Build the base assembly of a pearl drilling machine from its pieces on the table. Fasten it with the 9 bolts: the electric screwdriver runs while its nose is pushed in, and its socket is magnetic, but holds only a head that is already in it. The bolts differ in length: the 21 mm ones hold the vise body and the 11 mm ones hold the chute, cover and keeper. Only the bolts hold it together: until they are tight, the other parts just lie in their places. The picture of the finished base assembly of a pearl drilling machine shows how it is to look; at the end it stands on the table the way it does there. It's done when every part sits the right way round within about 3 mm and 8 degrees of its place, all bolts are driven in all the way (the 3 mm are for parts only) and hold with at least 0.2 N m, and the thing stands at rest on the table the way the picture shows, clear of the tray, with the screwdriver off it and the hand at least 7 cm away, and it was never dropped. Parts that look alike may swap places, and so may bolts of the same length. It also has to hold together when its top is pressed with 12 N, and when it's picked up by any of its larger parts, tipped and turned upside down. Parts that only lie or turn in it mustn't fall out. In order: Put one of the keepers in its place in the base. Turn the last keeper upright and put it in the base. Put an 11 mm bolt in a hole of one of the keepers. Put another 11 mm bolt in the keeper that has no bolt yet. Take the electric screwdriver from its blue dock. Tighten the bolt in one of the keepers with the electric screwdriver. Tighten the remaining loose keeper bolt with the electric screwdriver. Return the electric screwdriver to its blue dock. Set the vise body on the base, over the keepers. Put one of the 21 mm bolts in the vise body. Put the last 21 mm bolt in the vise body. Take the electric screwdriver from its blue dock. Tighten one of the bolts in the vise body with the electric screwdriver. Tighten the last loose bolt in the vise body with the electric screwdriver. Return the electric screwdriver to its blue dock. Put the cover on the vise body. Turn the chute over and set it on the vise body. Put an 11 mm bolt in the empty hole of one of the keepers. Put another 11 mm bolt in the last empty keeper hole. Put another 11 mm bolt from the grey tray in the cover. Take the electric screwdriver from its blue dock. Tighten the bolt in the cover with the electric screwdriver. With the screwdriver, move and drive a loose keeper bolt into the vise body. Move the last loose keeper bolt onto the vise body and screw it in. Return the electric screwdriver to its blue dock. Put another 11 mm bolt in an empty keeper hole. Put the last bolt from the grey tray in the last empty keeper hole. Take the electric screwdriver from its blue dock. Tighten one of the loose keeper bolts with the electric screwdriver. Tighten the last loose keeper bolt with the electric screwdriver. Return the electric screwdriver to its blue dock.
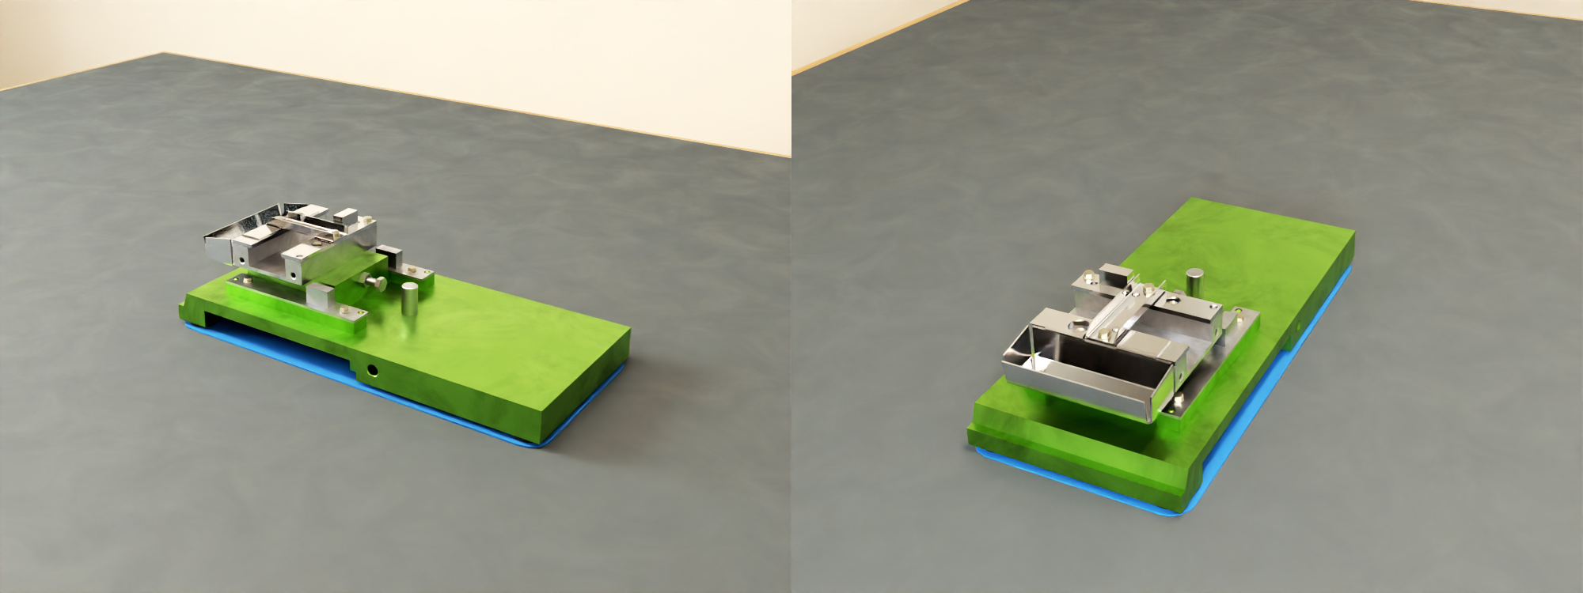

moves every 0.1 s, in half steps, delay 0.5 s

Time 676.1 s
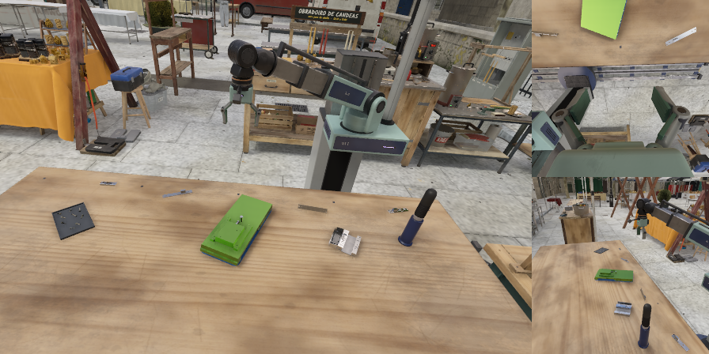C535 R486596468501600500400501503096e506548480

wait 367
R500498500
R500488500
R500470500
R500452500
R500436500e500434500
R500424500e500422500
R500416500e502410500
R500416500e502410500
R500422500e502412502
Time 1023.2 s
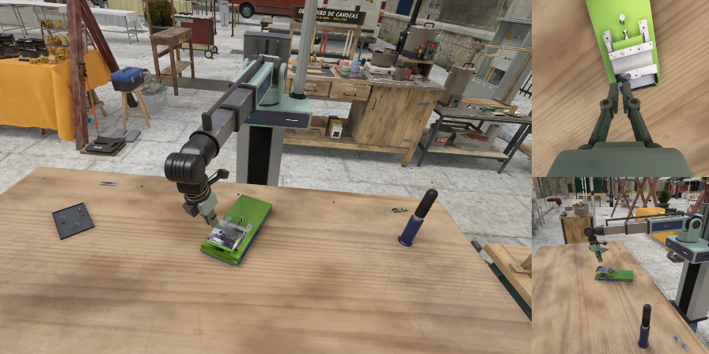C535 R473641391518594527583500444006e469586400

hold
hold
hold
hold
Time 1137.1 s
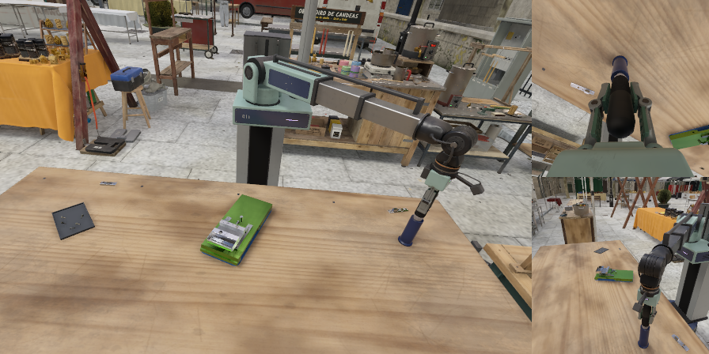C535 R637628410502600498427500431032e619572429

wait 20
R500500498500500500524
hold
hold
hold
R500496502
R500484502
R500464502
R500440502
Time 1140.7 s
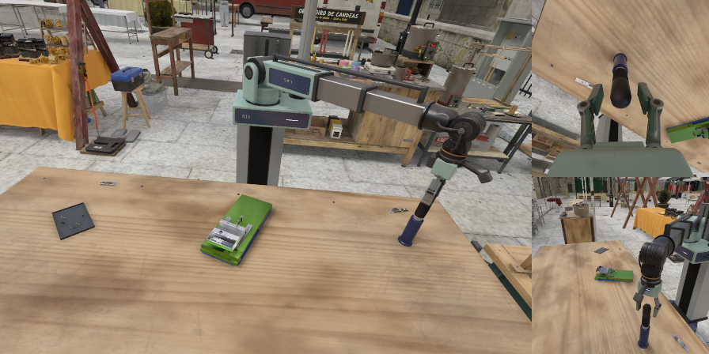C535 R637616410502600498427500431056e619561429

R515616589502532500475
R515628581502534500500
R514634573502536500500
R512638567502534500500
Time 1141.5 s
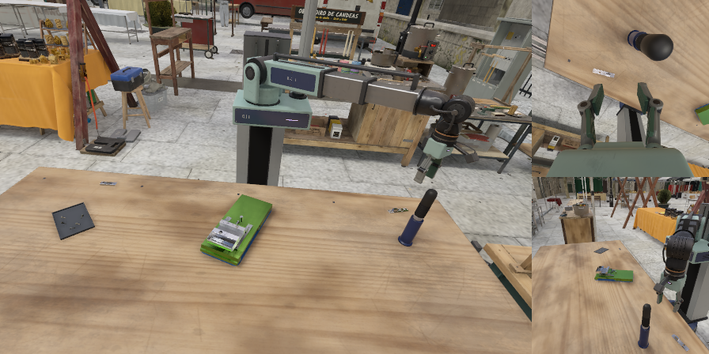C535 R640616431500600499413500451046e622561449

R502580526500512500500
R501562518502508500500
R501544510500506500500
R502526506
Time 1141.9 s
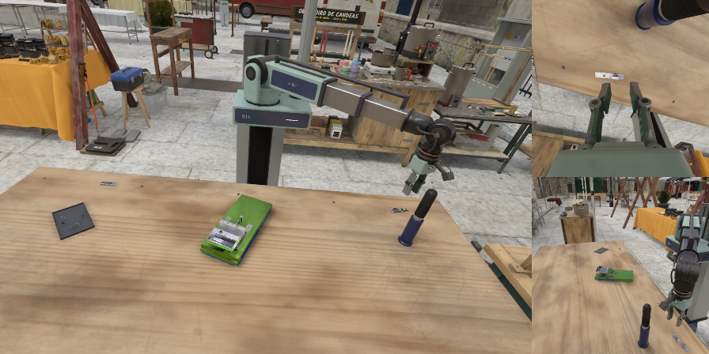C535 R642638441500600499405499467031e623580457

R502512502500502500500
hold
hold
hold
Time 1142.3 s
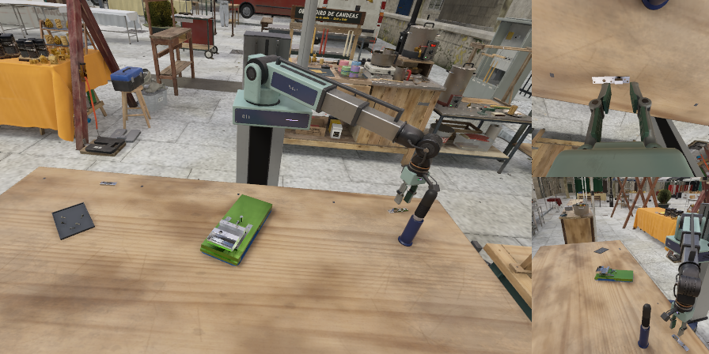C535 R642653446499600500403499476031e624594462

hold
hold
hold
hold
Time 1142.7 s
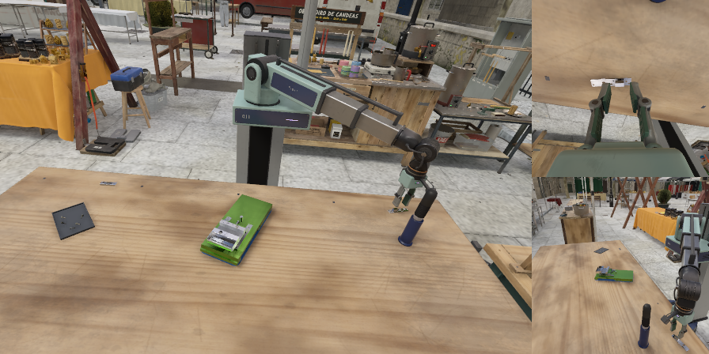C535 R643655447499600500403499477031e624595462

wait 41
R498506504
R497516510
R497530516
R497544518
R499548516500502500500
R499544510
R502532506
hold
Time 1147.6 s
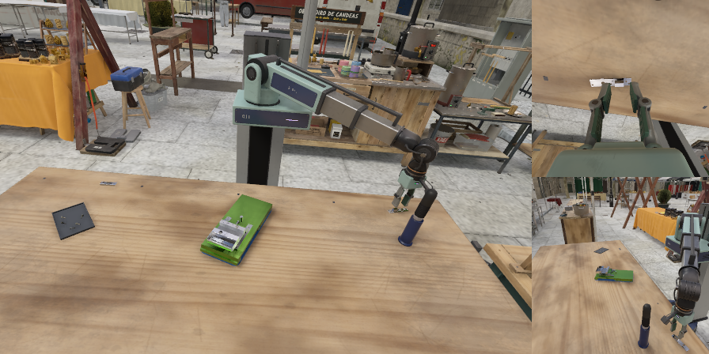C535 R642657447499600500403499477031e624596462

hold
hold
R500500500500500500469
hold
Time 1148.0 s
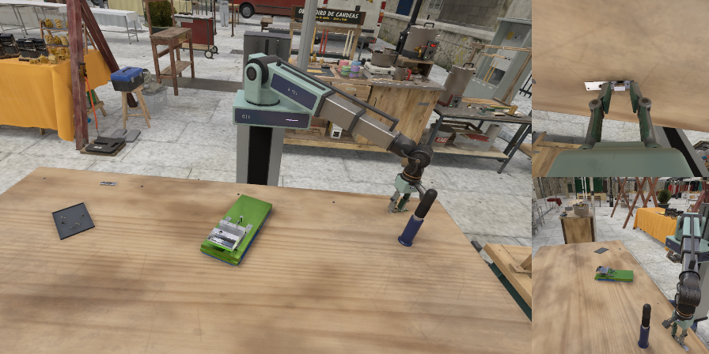C535 R642664450499600500402499478031e623602464

hold
hold
hold
hold
hold
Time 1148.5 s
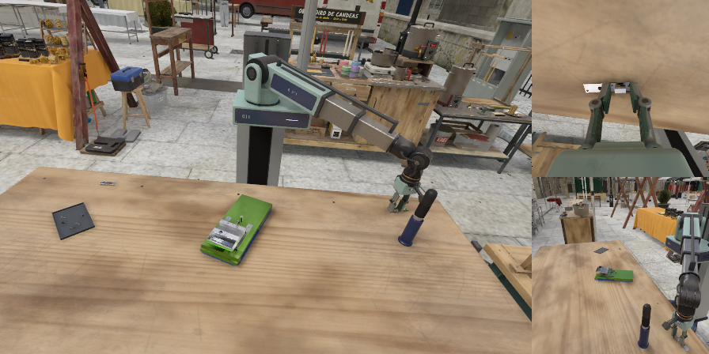C535 R642665450499600500402499478031e624604465

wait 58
R500492500
R500480500
R488462495
R473446490500502500500
R441438482500504500500
R411438475500508500500
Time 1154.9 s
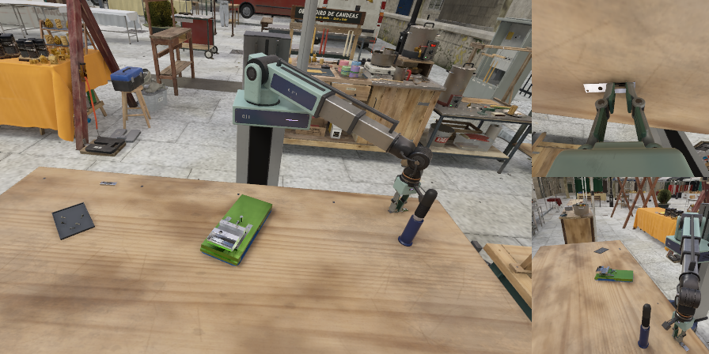C535 R642665450499600500402499478017e624603465

R386444469500510500500
R372452468500512500500
R366460464500514500500
R362466460500514500500
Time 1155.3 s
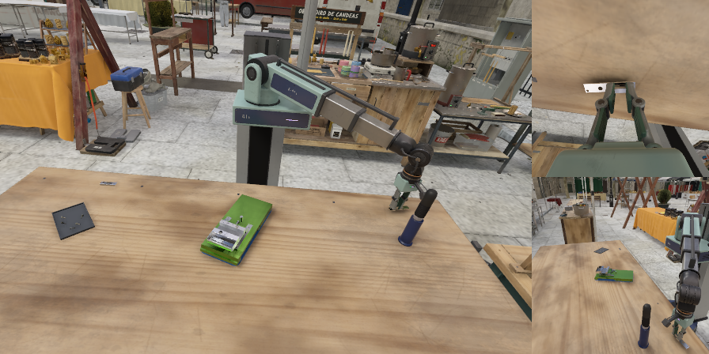C535 R641660449499600500402499478017e622599464

R360470458500516500500
R360472458500516502500
R360474458500516502500
R358476458500518502500
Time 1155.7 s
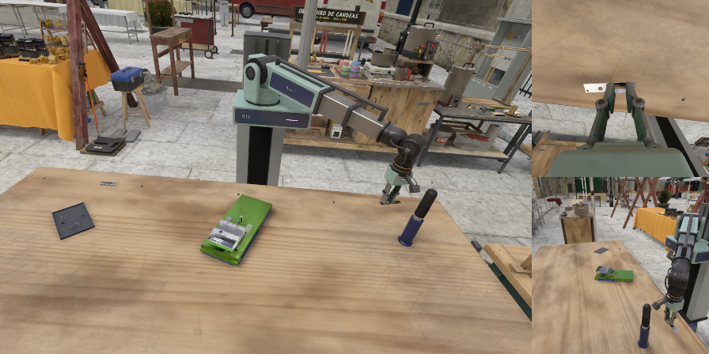C535 R625651445500600500401500483017e608591461

R358480460500518502500
R356482459500518500500
R358484462498518500500
R356486461498518500500
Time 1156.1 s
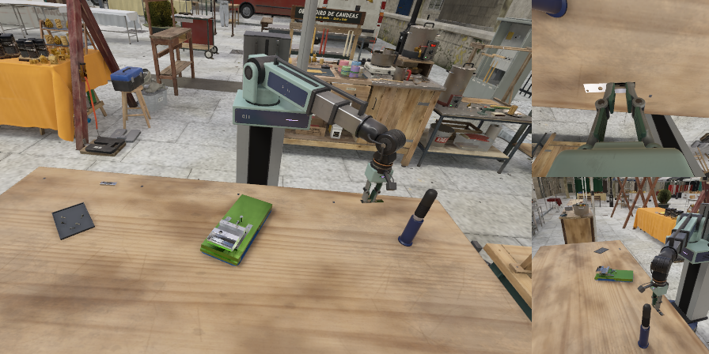C535 R603646439500600500400500491017e588587457

R356488461498520502500
R356488459500520502500
R356490457500520502500
R354492457500518502500
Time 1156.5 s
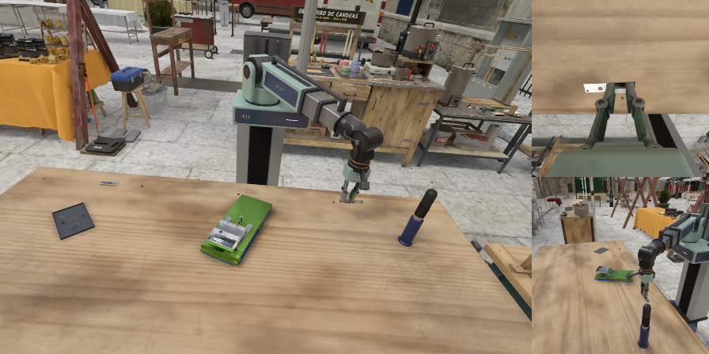C535 R581642432500600501400500501017e568584453

R356492457500518502500
R356490457500518502500
R358492456500518502500
R358494456500516502500
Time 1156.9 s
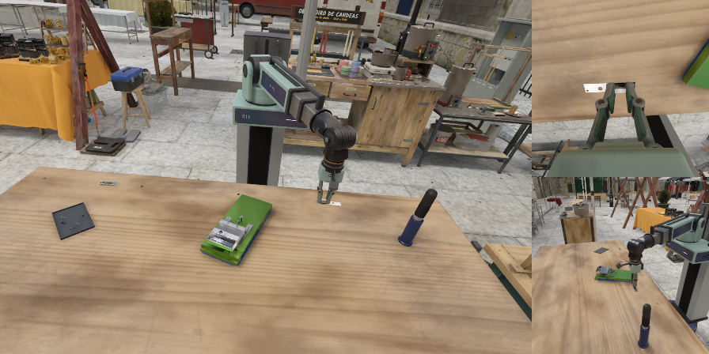C535 R558640426500600500401500511017e549582449

R358496456500516502500
R358498458500514502500
R358500458500514500500
R360504458500512500500
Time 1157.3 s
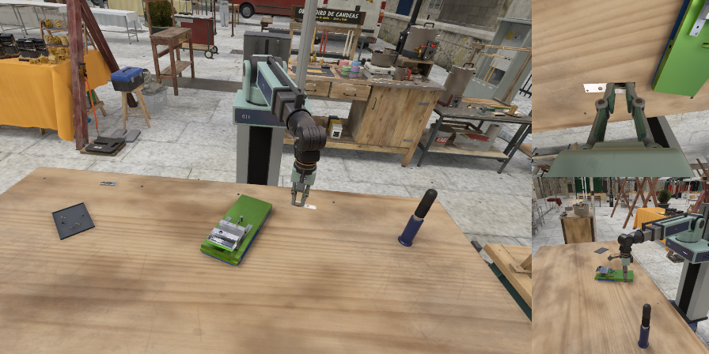C535 R535639419500600500402500521017e530581443

R370510460500512500500
R382516465500510502500
R403522472500508502500
R423526479
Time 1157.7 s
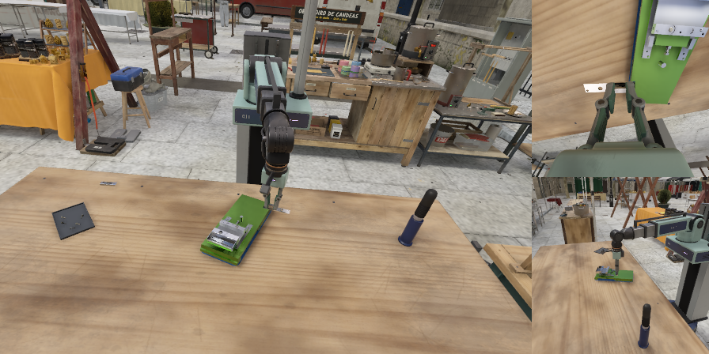C535 R513638412500600500405500530017e512580437

R451530485
R472530492
R490522495
hold
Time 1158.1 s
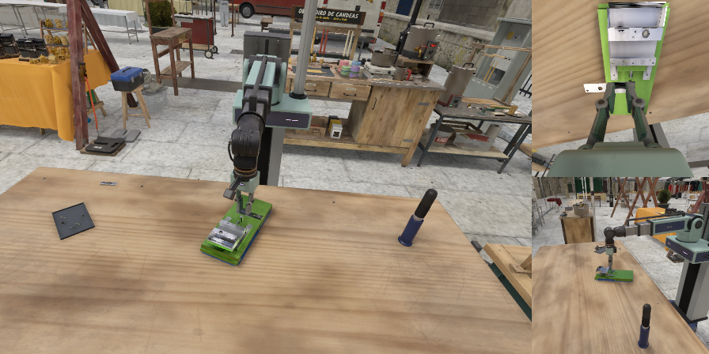C535 R492639406500600500407500536017e494581431

R500504500500502500500
hold
hold
hold
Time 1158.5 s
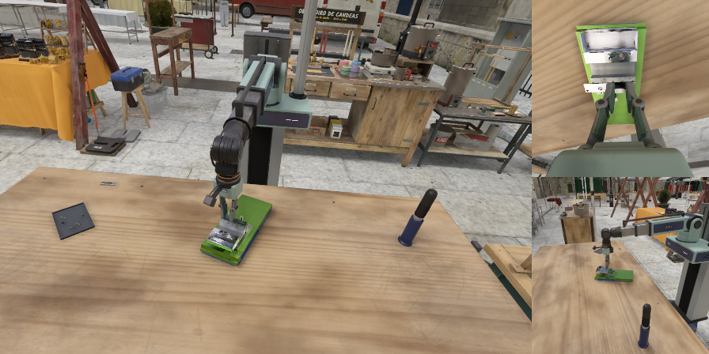C535 R482644403500600500407500538017e486585427

hold
hold
hold
hold
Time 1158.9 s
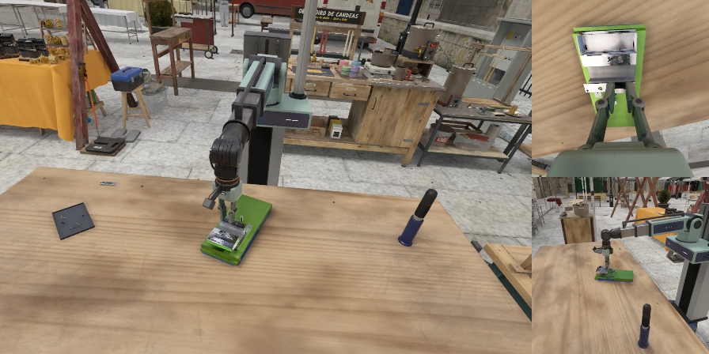C535 R481645403500600500408500539017e485586427

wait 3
R500502500
R500510500498500500500
R498518502
R498522502
R498522502
R500514500
hold
R502504498
hold
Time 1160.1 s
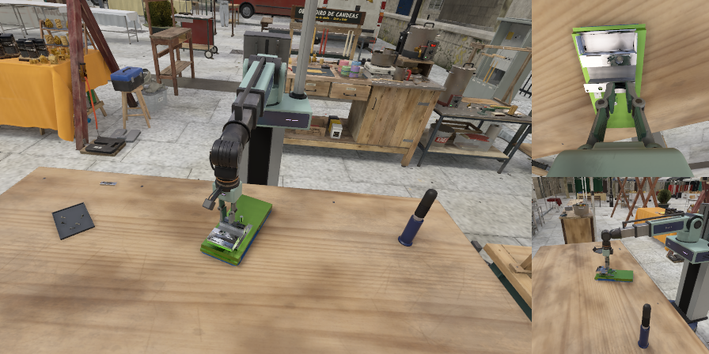C535 R481646403500600500408500539017e485587428

R504504498
R504504500
R502504502
R502504504
R500504504500500500500
hold
R498504502
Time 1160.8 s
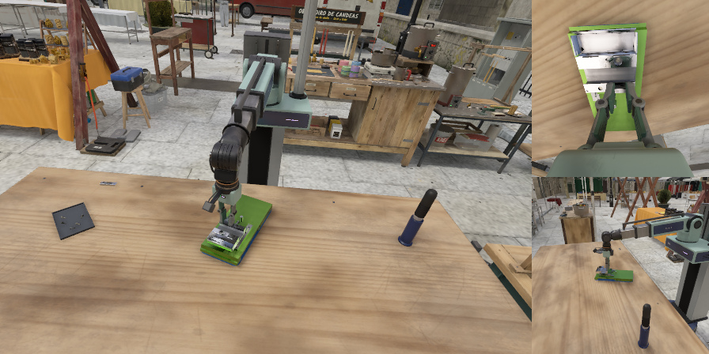C535 R481649404500600500408500539017e485589428

hold
R498502500
hold
R500504500
hold
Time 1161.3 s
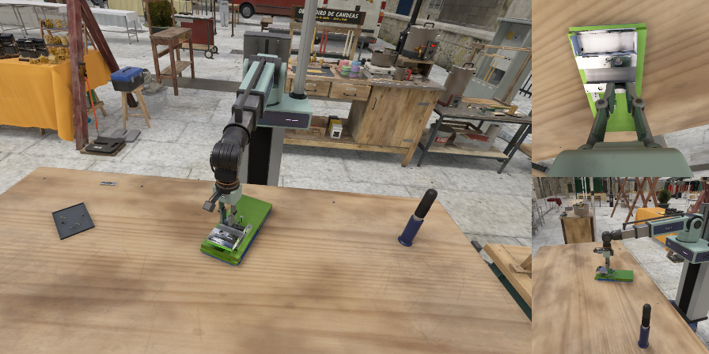C535 R481649404499600499408500539017e485589429

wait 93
R500502502
R500502502500500500514
R500500502500500500510
hold
hold
hold
R500490500
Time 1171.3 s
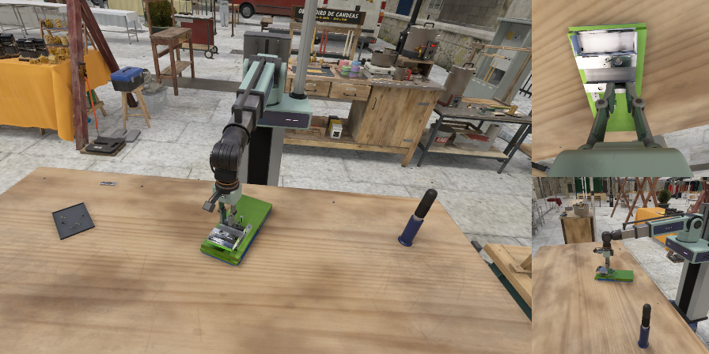C535 R481649404500600499408500539017e485589428

R500478500
R490462503500496500500
R475452511500492500503
R444458527500482500500
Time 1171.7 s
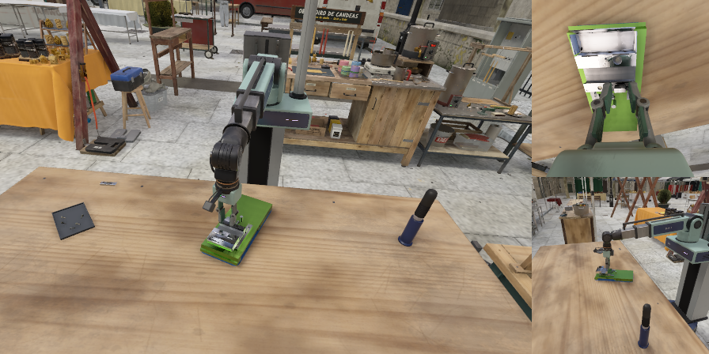C535 R481649404500600499408500539027e485589429

R413470541500472500500
R393486556500462500500
R382498563500454500500
R376506565500448500500
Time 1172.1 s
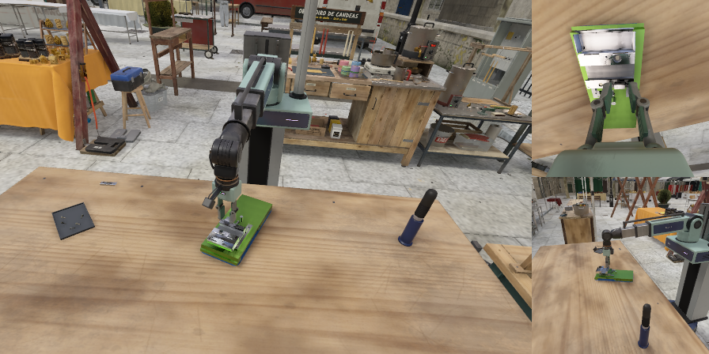C535 R481645404500600499407500538027e485587429

R372512563500442502500
R370514560502438502500
R370516560502434502500
R370516564502430502500
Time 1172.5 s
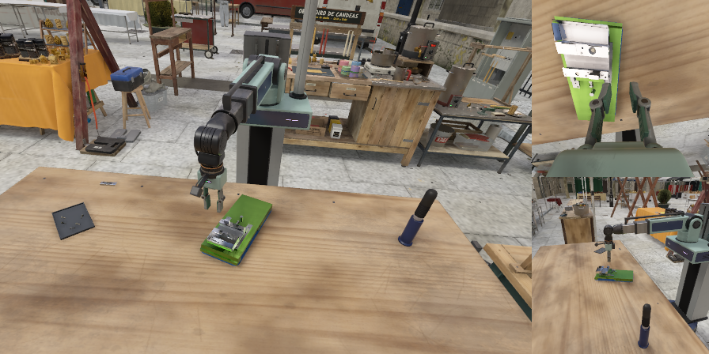C535 R468640411500600499403500523030e476582434

R372518567500428502500
R372520567500428502500
R372522565500426502500
R372524563500426502500
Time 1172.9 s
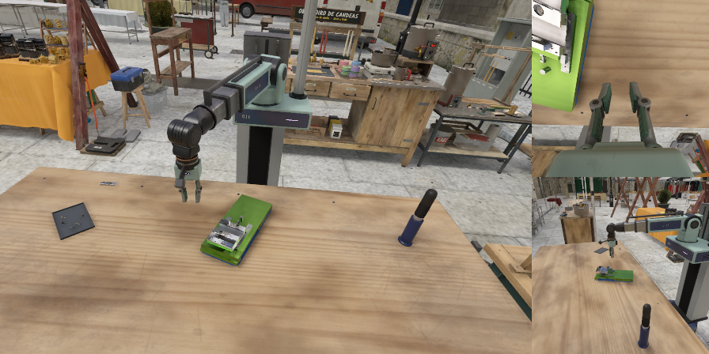C535 R448642421500600499400500492030e459583443

R372524563502426500500
R372524567502428500500
R372524569502428502500
R372524571500430502500
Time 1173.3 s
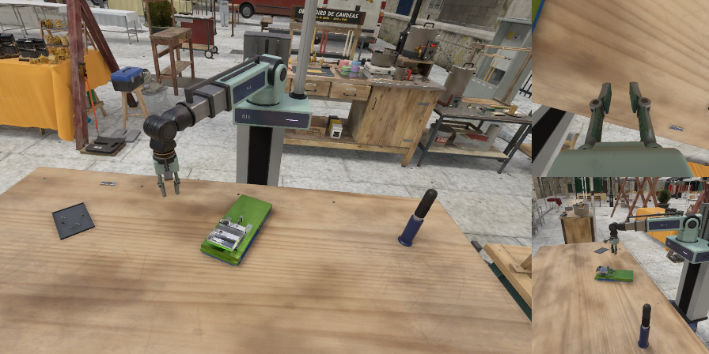C535 R427645431501600499411500455030e442585452

R372522571500432502500
R372520569500438502500
R374522567500442502500
R382520561500450502500
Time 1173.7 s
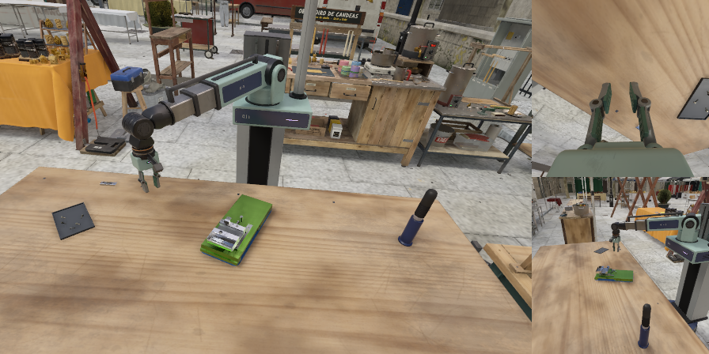C535 R407649442501600499436500424030e425589459

R391518556500458502500
R405512548502466500500
R419510541502474500500
R438508532502482500500
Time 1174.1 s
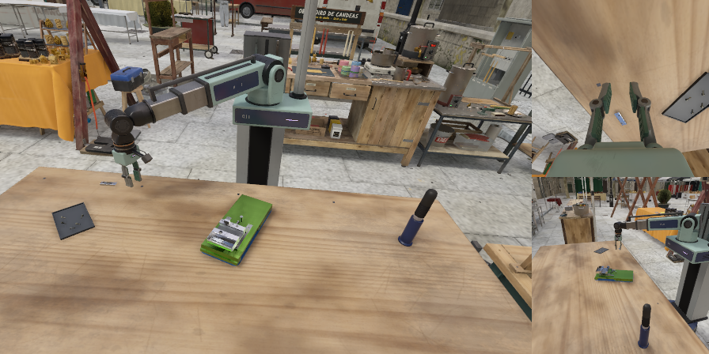C535 R387652453501600499467499406030e407592468

R452506525500488502500
R471502516500492502500
R483500509
hold
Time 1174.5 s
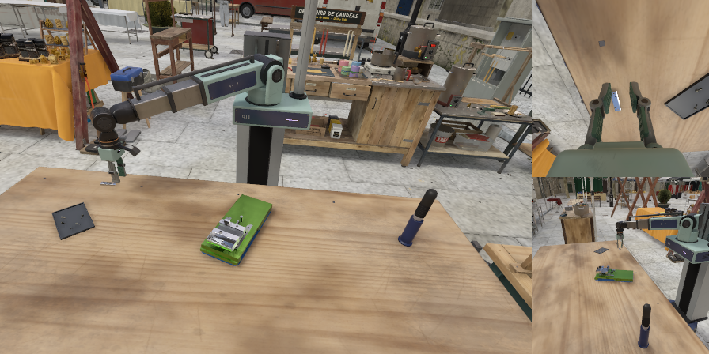C535 R369655462501600499490499401030e391595475

hold
hold
hold
hold
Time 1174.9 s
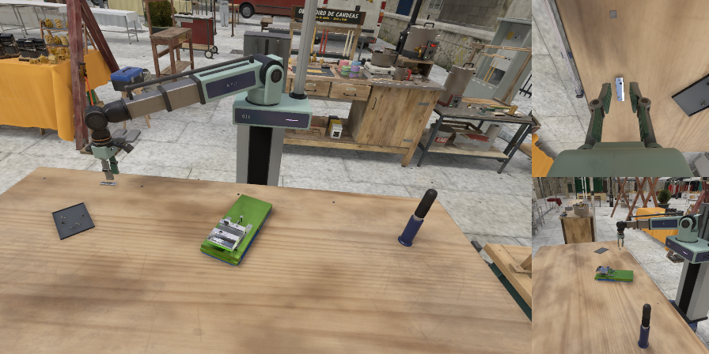C535 R362656466501600499497499400030e383596479

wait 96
R500502500500500502500
R502504500499500510500
R502508500501500520500
R502510500500498536500
R500512502501498552500
R500512502502498568500
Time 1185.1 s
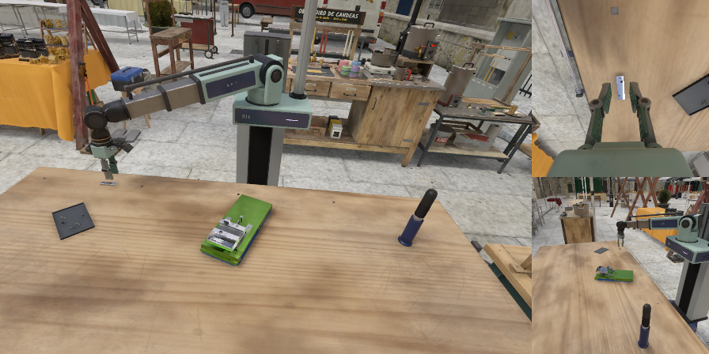C535 R362656466501600499497499400030e383596479

R500512502501498578500
R498510502501498586500
R498510500499498586500
R500510496499496580500
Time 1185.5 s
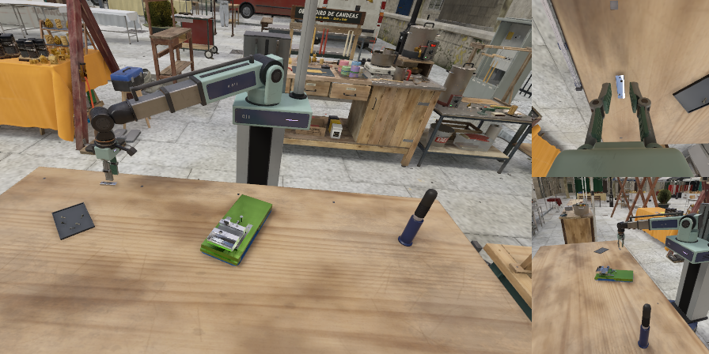C535 R362657466488599500498499400030e387596479

R500512494498496570500
R500518496499496554500
R502524496498496538500
R500528498499498522500
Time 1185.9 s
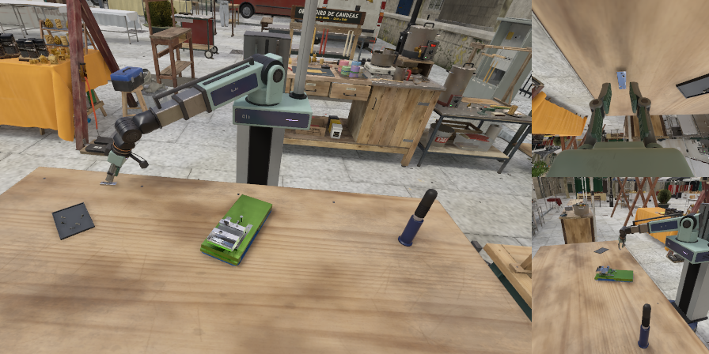C535 R361660467449586501498500400030e407603480

R500526500
R500518500
R500510500500500500470
hold
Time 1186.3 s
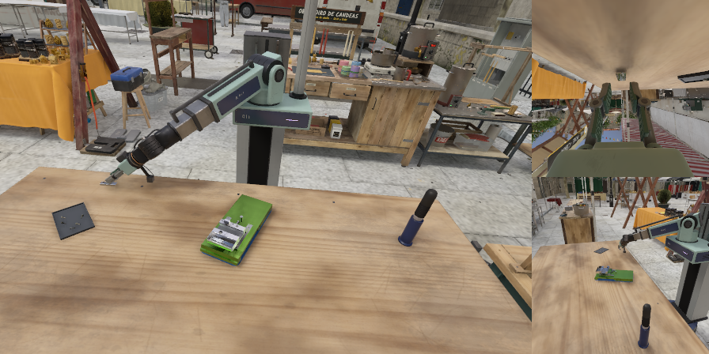C535 R361662466421562500499500400030e422616481

R500500500
hold
hold
hold
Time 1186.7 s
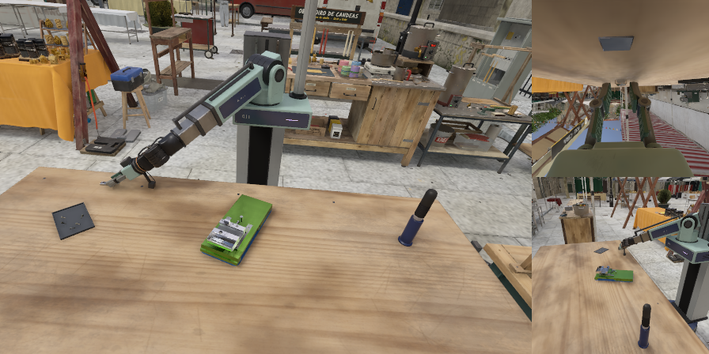C535 R361666466417556499500499400030e425623482

hold
hold
hold
hold
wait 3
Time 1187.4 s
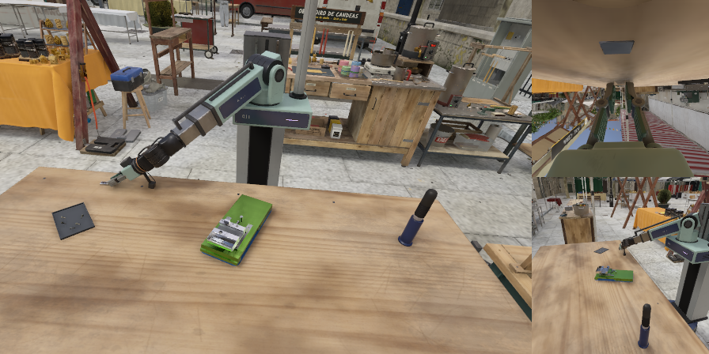C535 R361666466418557499500499400016e425623482

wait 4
R500494500
R500484500500500496500
R500474500501500486500
R500468502502500472500
R500464502501500454500
R500462500500500438500
R498462498500500426500
R498462496499498418500
R494464496499498414500
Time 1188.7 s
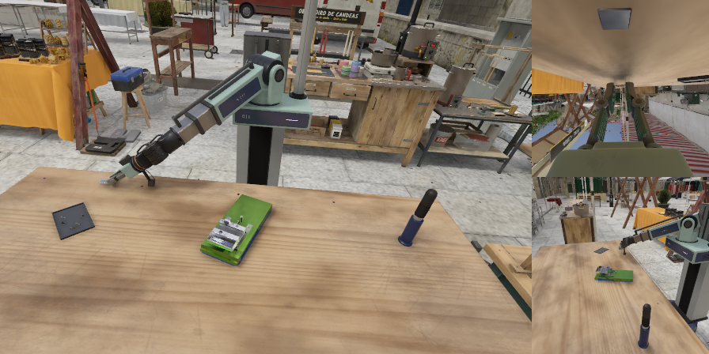C535 R361663466420560500500499400016e424621482

R492466496499498412500
R486470495499498412500
R482476497499498412500
R476484497499500412500
